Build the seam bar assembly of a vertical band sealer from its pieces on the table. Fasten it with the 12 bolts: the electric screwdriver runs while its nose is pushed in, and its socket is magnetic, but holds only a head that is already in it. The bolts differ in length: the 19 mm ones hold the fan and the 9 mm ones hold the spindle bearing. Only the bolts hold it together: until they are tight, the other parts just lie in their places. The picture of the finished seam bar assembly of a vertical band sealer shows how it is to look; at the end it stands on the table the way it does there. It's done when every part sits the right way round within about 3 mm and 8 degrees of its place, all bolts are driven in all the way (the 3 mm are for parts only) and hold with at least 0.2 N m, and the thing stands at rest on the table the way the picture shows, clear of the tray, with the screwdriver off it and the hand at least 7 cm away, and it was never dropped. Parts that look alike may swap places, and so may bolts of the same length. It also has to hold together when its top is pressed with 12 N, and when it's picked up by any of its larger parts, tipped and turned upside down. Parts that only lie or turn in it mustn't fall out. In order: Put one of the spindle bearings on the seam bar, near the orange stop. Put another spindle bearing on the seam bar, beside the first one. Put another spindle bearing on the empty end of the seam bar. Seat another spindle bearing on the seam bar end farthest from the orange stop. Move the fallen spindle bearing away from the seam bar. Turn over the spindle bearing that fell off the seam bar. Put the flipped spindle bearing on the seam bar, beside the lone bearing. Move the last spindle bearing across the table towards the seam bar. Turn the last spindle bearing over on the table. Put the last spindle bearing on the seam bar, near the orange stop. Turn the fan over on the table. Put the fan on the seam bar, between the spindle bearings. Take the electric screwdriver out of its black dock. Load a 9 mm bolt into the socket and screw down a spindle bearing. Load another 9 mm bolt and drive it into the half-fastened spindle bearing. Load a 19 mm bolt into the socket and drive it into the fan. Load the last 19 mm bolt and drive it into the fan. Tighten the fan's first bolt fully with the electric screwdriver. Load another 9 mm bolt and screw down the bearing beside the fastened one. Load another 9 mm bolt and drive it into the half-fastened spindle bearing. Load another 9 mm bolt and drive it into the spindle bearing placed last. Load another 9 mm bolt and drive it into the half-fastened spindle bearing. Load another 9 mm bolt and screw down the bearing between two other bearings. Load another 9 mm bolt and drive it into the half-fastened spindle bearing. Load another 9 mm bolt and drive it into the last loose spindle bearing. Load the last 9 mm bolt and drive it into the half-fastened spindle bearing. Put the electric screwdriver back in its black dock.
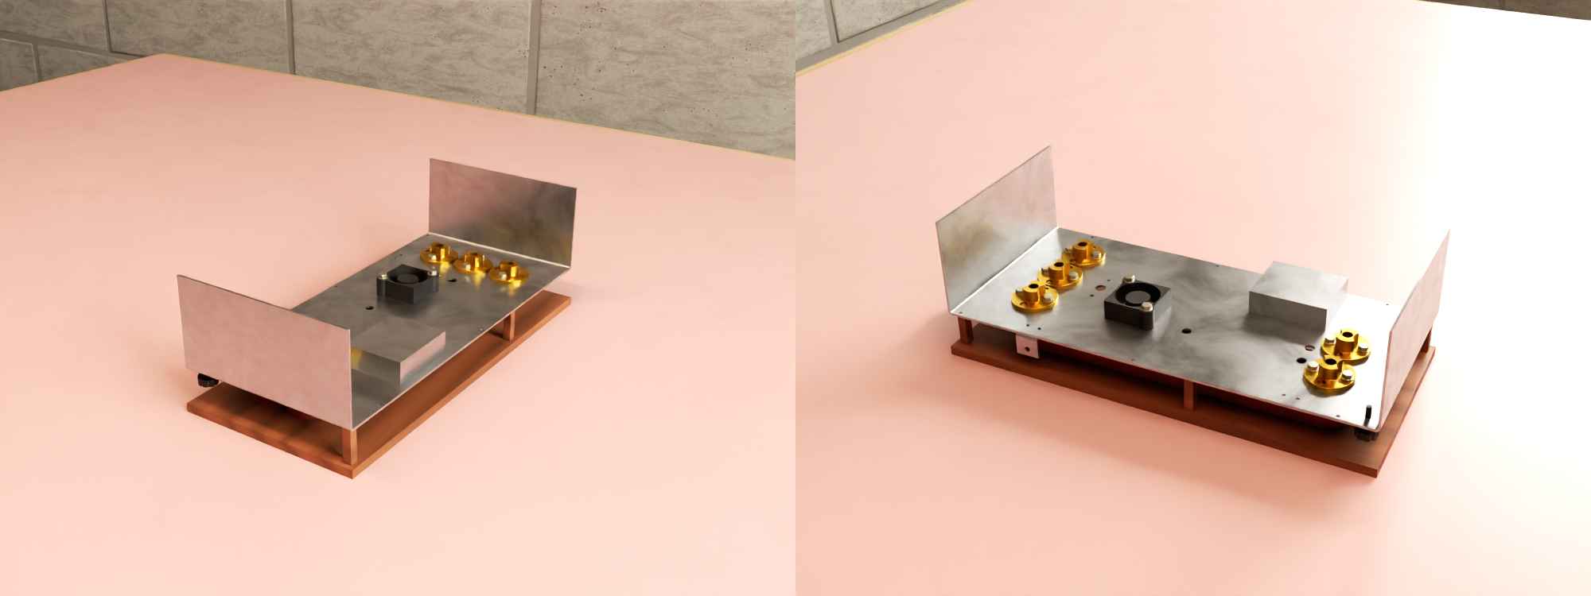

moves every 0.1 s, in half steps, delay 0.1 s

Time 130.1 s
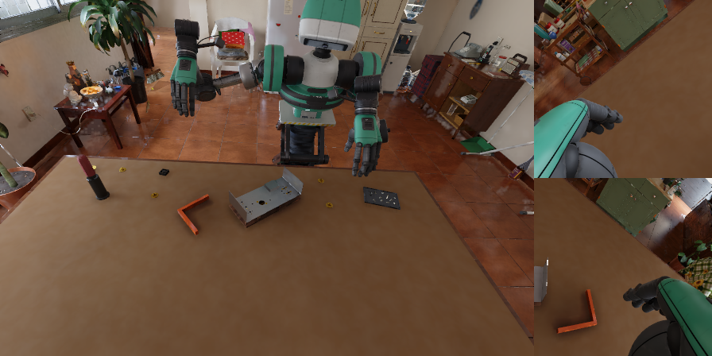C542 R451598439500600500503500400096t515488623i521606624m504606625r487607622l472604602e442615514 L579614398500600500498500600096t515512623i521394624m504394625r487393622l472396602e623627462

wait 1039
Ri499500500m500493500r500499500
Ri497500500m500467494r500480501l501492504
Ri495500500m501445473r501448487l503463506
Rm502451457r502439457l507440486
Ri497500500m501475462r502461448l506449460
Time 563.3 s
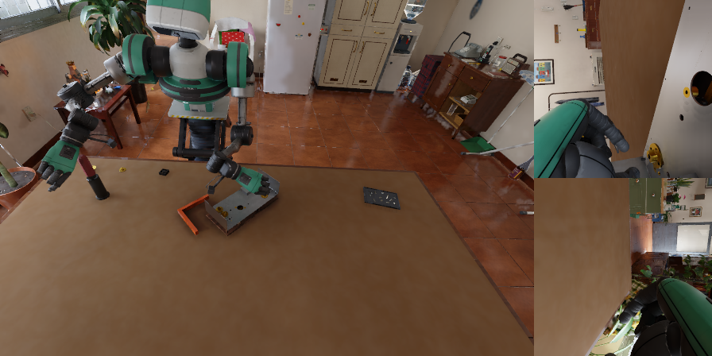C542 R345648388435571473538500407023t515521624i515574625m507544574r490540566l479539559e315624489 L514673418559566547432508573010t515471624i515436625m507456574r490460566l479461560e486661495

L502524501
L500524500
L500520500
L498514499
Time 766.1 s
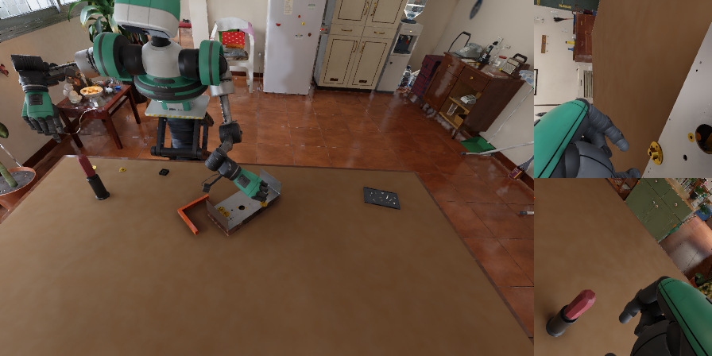C542 R338627423500600500538500408023t515521624i515574625m507544574r490540566l479539559e277611504 L512670408555574538439504579011t515471625i515435625m507457575r490460566l479461560e474658490

L508518503506516494500
L503522502
L500514500500502500500
hold
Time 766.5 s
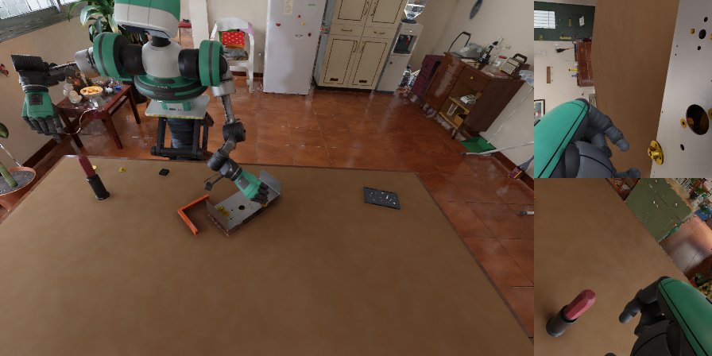C542 R338627423500600500538500408023t515521624i515574625m507544574r490540566l479539559e277611504 L514673408564569534451502587011t515471625i515435625m507457575r490460566l479461560e477659495

hold
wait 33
L502506501
L503512499
L501516498502502501500
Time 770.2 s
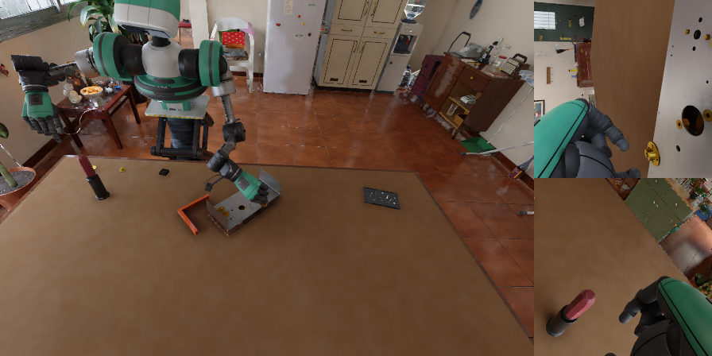C542 R338627423500600500538500408023t515521624i515574625m507544574r490540566l479539559e277611504 L514673408564569534451502587011t515471625i515435625m507457575r490460566l479461560e477659495

L501516498
L500514500
L499514502
L499510502
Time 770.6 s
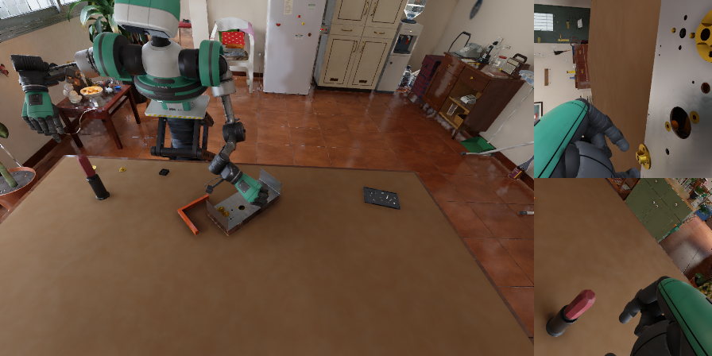C542 R338627423500600500538500408023t515521624i515574625m507544574r490540566l479539559e277611504 L514677408564569534452501588011t515471625i515435625m507457575r490460566l479461560e477659496

L499510502
L500506500
L500506500
L500504500
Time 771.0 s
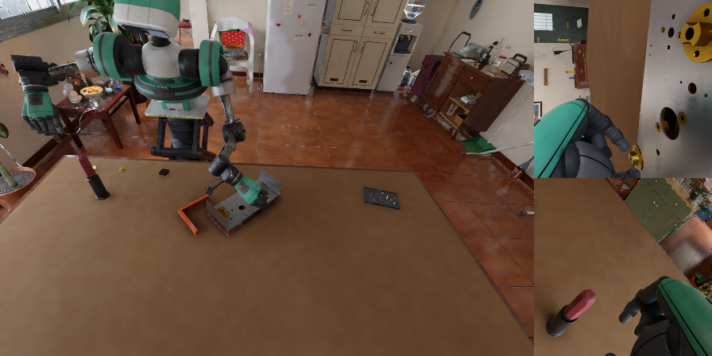C542 R338627423500600500538500408023t515521624i515574625m507544574r490540566l479539559e277611504 L514679408564569534452501588011t515471625i515435625m507457575r490460566l479461560e476660496

hold
hold
hold
hold
hold
hold
L500500500
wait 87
Lt500495500i500503500
Lt500493500i500505500
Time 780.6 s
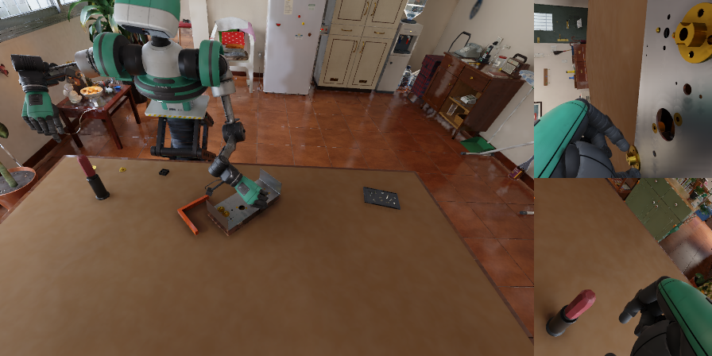C542 R338627423500600500538500408023t515521624i515574625m507544574r490540566l479539559e277611504 L514680408564569534452501588011t515471625i515435625m507457575r490460566l479461560e476660496

Lt500493500i501505500
Lt500494499i501506500
Lt500494499i501506500
Lt500496500i500501500
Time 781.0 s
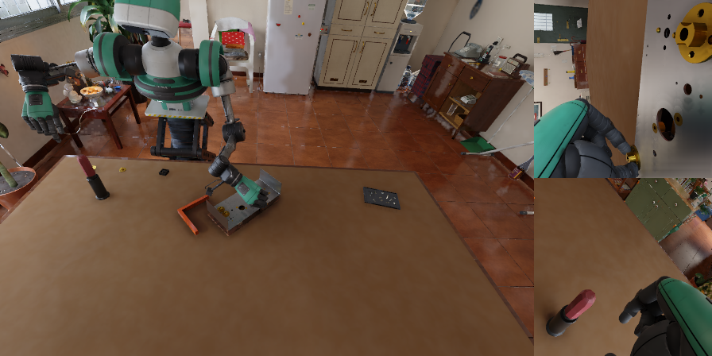C542 R338627423500600500538500408023t515521624i515574625m507544574r490540566l479539559e277611504 L514680408564569534452501588001t515464625i516440626m507457575r490460566l479461560e476660496

Lt501496498i501505498m500500499r500500499
Lt501493497i501507497m500500497r500500497l500500498
hold
Li500504499m500500497r500500497l501500497
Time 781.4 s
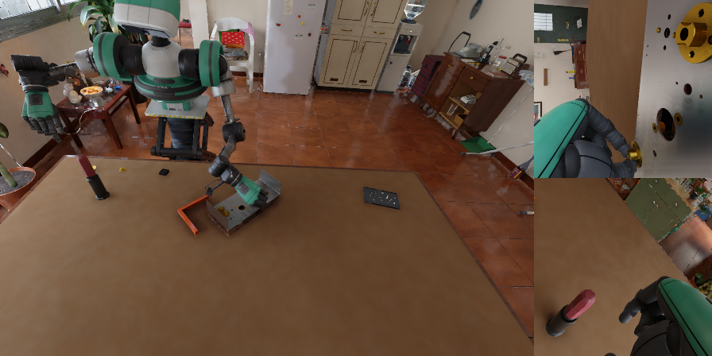C542 R338627423500600500538500408023t515521624i515574625m507544574r490540566l479539559e277611504 L514680408564569534452501588000t515459623i517445624m507457573r490460565l479461559e476660496

Lt500498500m500500497r500500497
Lm500500497r500500497l500500497
Lm500500497r500500497
Lm500500497l500499498
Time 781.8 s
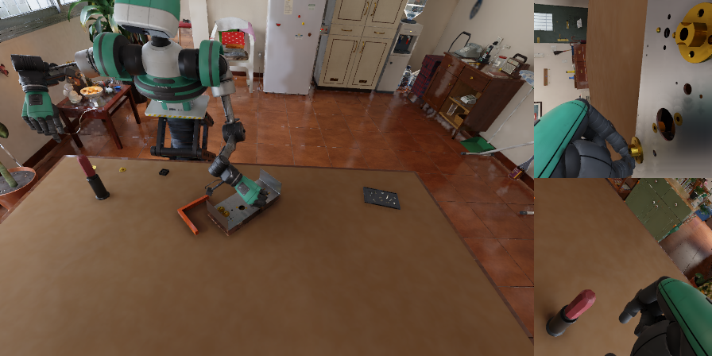C542 R338627423500600500538500408023t515521624i515574625m507544574r490540566l479539559e277611504 L514680408564569534452501588000t515457623i517447624m507456570r490460561l480461556e476660496

Lt500498499i500503499m500500497r500499498l500499498
Lm500500497
Lm500499498r500499499l500499499
Lr499499499
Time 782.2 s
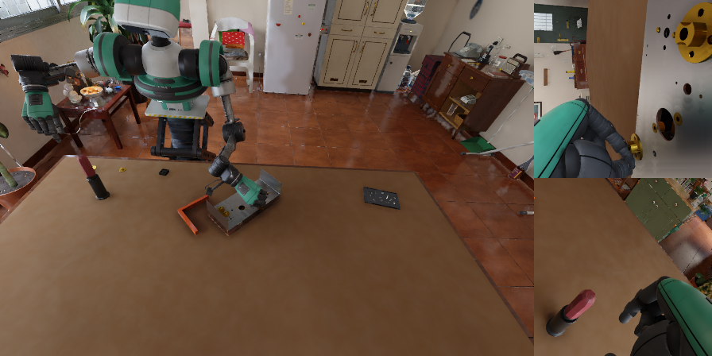C542 R338627423500600500538500408023t515521624i515574625m507544574r490540566l479539559e277611504 L514680408564569534452501588000t515457623i517448624m507456566r490459558l479460553e476660496

Lr499499499l500499499
hold
hold
hold
hold
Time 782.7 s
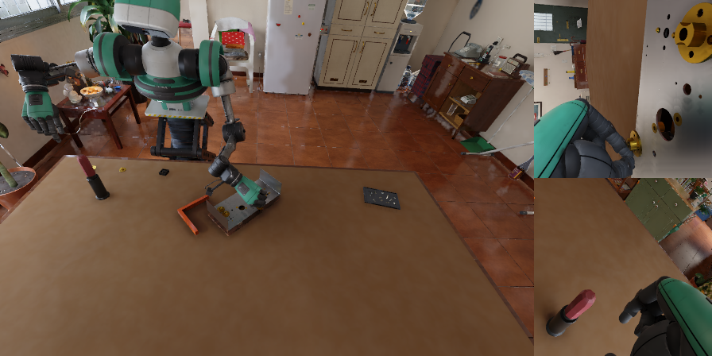C542 R338627423500600500538500408023t515521624i515574625m507544574r490540566l479539559e277611504 L514680408564569534452501588000t515457623i517448624m507455565r489458557l479459552e476660496

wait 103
Lt501493498i501506498r500500501l500500501
L499496502t502483493i503516492m500500501
L499490502t505472485i506526484
L499486502t505472484i505528483m500500499r500499499l500500499
L498484499t508476487i504524485
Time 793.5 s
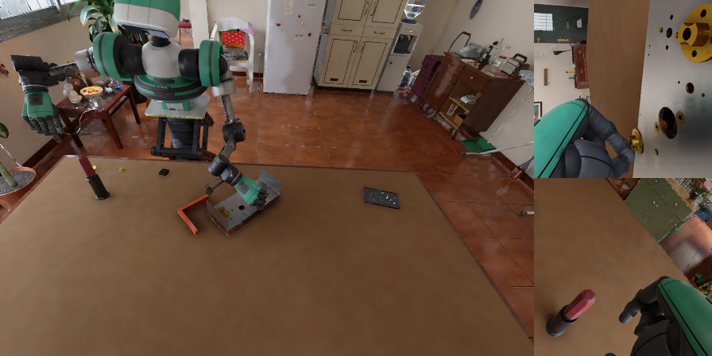C542 R338627423500600500538500408023t515521624i515574625m507544574r490540566l479539559e277611504 L514679408564569534452501588000t510449620i518454621m507455565r489458558l479459553e476660496

L495482497t508491495i501508495m500501501r500501501l500500501
L491482496t506509503i498489504m499502506r501502506l500501505
L486484493t505521506i497478507m500501505r501502507l500502507
L482488491t505520506i497479507m500502505r500501506
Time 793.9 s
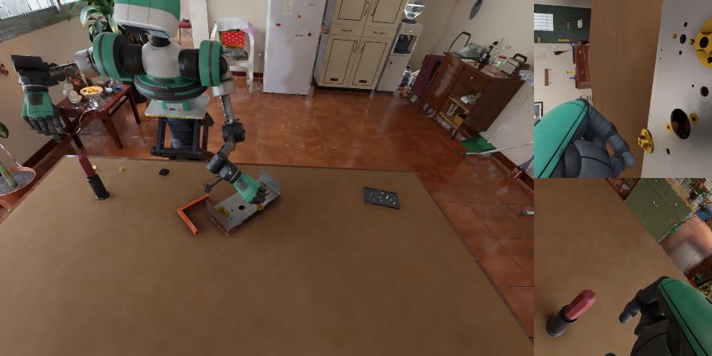C542 R338627423500600500538500408023t515521624i515574625m507544574r490540566l479539559e277611504 L512675407564569534452501588000t509449618i519457619m506457568r490459561l479460555e476659495

L485492490t505518506i497482506m500500505
L487496494t505509502i498491502m500500502r500500502l500500501
L492498497t502503501m500499502
Lt501501500
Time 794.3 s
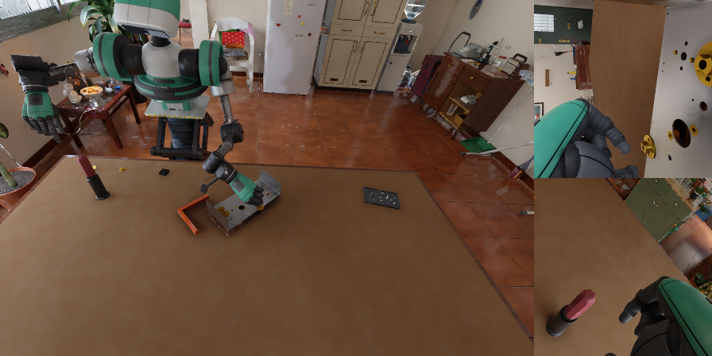C542 R338627423500600500538500408023t515521624i515574625m507544574r490540566l479539559e277611504 L509674406564569534452501588005t514468624i516438625m506457573r490460566l479461559e474659493

hold
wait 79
L501498498500504500500
L505498489499514497500
L508500481499524497500
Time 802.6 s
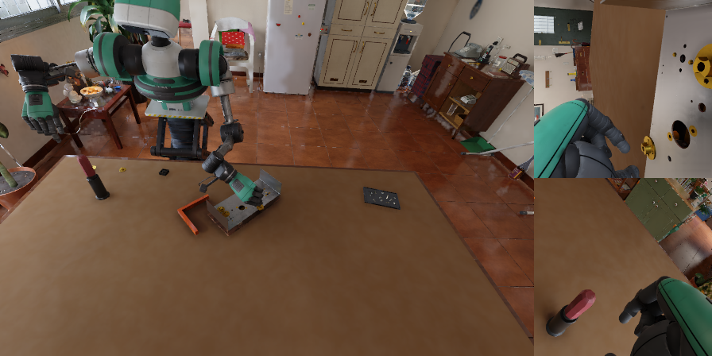C542 R338627423500600500538500408023t515521624i515574625m507544574r490540566l479539559e277611504 L509674405564569533454501589007t515469624i516438625m507457574r490460566l479461559e474659493

L509500479499530497500
L508500481499530494500
L504504486501522488500
L501510491504514483500
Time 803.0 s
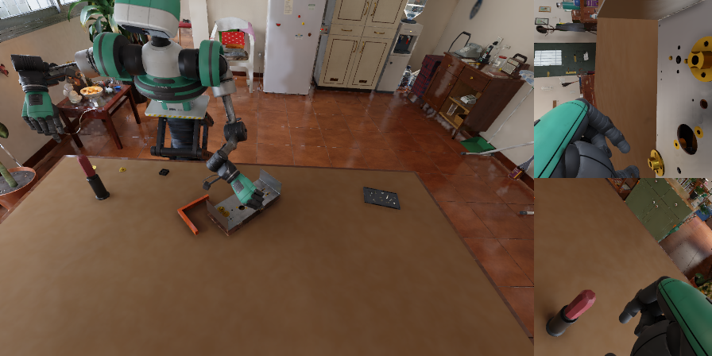C542 R338627423500600500538500408023t515521624i515574625m507544574r490540566l479539559e277611504 L511674401572567519471503596007t515469624i516438625m507457574r490460566l479461559e478659496

L499514497504506483500
L500512500502502487500
L500508500501500491500
hold
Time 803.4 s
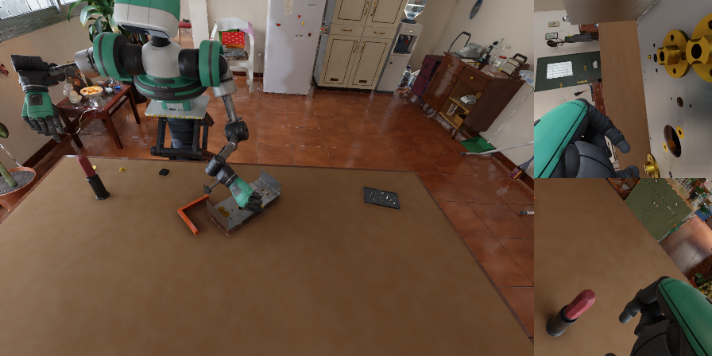C542 R338627423500600500538500408023t515521624i515574625m507544574r490540566l479539559e277611504 L511676400579559518476503597007t515469624i516438625m507457574r490460566l479461559e480659498

hold
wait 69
L500502500
L498506499
L497508498
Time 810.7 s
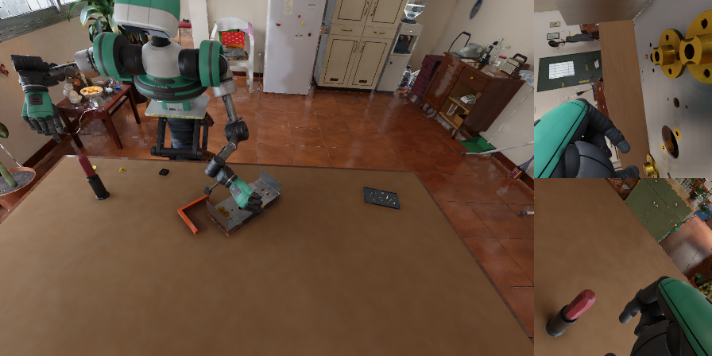C542 R338627423500600500538500408023t515521624i515574625m507544574r490540566l479539559e277611504 L512676400580558518476503597007t515469624i516438625m507457574r490460566l479461559e480659498

L498506499
L500504500
L500504500
L500504500
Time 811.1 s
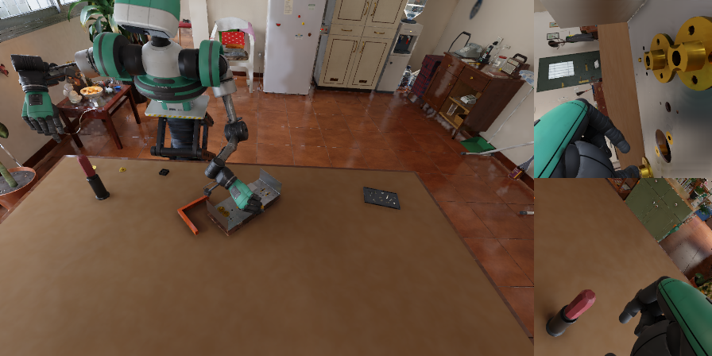C542 R338627423500600500538500408023t515521624i515574625m507544574r490540566l479539559e277611504 L511678399580558518476503597007t515469624i516438625m507457574r490460566l479461559e479659498

hold
hold
hold
hold
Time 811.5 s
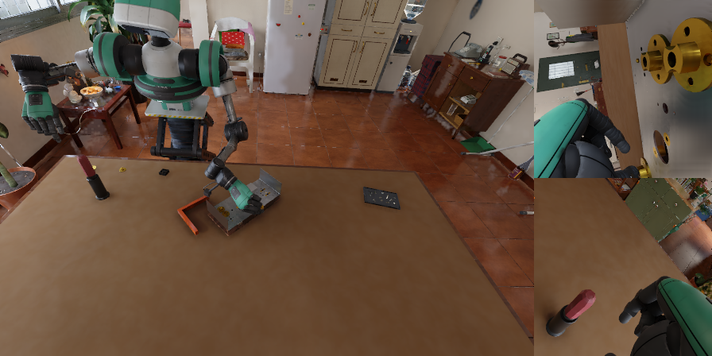C542 R338627423500600500538500408023t515521624i515574625m507544574r490540566l479539559e277611504 L511678399580557518476503597007t514469624i516438625m507457574r490460566l479461559e479659498

hold
hold
hold
hold
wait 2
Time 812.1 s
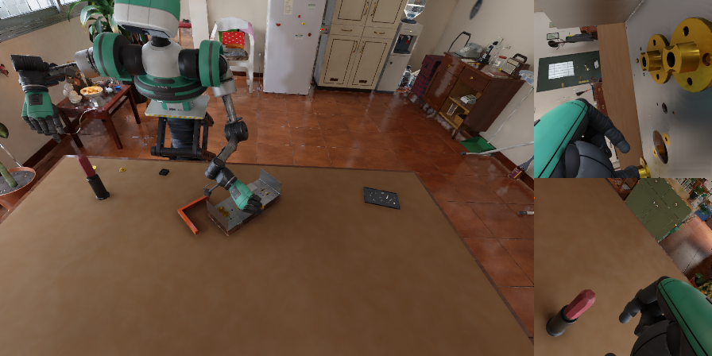C542 R338627423500600500538500408023t515521624i515574625m507544574r490540566l479539559e277611504 L511678399580558518476503597007t515469624i516438625m507457574r490460566l479461559e479659498

hold
hold
hold
hold
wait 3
